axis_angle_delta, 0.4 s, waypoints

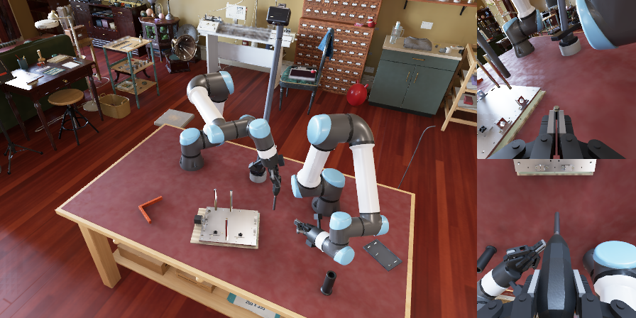R 344 211 333, -11 32 -94, -94 -34 0, 32. L 355 342 126, -55 -78 -31, -69 63 -35, 2. Camera 1371 488 1252, -72 -33 -61, -42 91 2

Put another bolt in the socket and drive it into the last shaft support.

right position: 0.0 0.0 0.1; gripper: 2.2
left position: 1.3 -6.1 -0.7; rotation: 0.17 0.99 0.00 16.0; gripper: 0.0
